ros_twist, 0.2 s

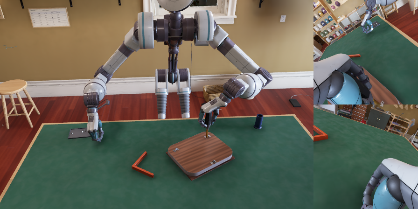R 544 -486 770, 3 23 -97, 98 -22 -2, 0, tips 24 49 132, 28 65 135, 9 54 84. L 599 150 907, 0 0 -100, -17 98 0, 21, tips 24 -38 153, 34 -78 154, 8 -80 154. Base. Camera 1793 -144 1795, -85 0 -53, 2 100 -3

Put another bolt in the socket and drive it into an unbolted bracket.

right_twist: {linear: {x: 0.000, y: 0.001, z: 0.005}, angular: {x: 0.00, y: 0.00, z: 0.00}}
right_gripper: {position: 0.000}
right_thumb: {thumb_x: -0.001, thumb_y: 0.005, thumb_z: -0.001}
right_index: {index_x: 0.000, index_y: 0.000, index_z: 0.000}
right_middle: {middle_x: 0.000, middle_y: 0.000, middle_z: 0.000}
left_twist: {linear: {x: 0.001, y: 0.000, z: 0.024}, angular: {x: 0.00, y: 0.00, z: 0.00}}
left_gripper: {position: 0.006}
left_thumb: {thumb_x: 0.000, thumb_y: 0.000, thumb_z: 0.000}
left_index: {index_x: 0.000, index_y: 0.000, index_z: 0.000}
left_middle: {middle_x: 0.000, middle_y: 0.000, middle_z: 0.000}
cmd_vel: {linear: {x: 0.000, y: 0.000}, angular: {z: 0.00}}
